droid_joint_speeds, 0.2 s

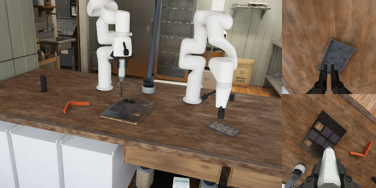R joints 53 -10 -16 116 -2 73 6, 407 -72 292, 0 1 -100, 54 -84 -1, 34. L joints -6 1 -17 140 -6 36 -116, 442 498 96, 1 8 -100, -99 14 0, 8. Camera 1652 373 604, -91 -24 -35, -27 96 5

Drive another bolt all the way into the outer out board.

[0.00, 0.00, 0.00, 0.00, 0.00, 0.00, 0.00, 1.00, -0.09, 0.33, -0.10, 0.02, -0.22, -0.44, 0.09, 0.90]
